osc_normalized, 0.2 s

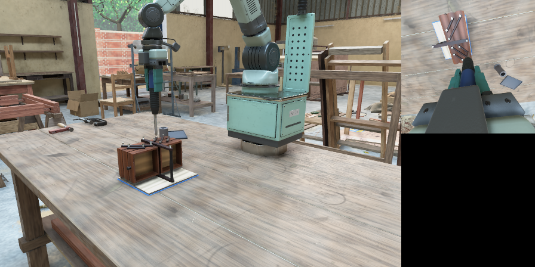R 449 -144 287, 0 0 -100, 2 -100 0, 31. Camera 1030 668 389, -68 -69 -26, -71 70 -1

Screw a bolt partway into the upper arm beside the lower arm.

[0.000, 0.000, 0.000, 0.000, 0.000, 0.000, 0.99]
